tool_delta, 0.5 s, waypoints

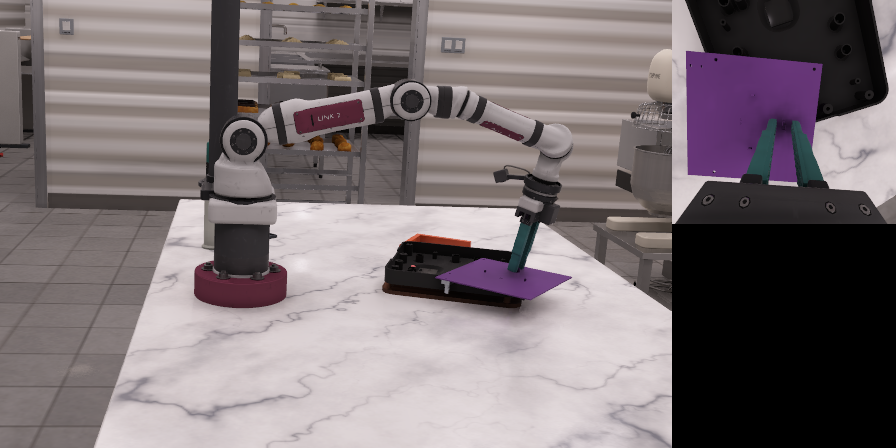R 368 433 1633, -17 98 12, 59 0 81, 21. Camera 498, 1 22 97, 100 -5 0

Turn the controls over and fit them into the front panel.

R500500503500500500479
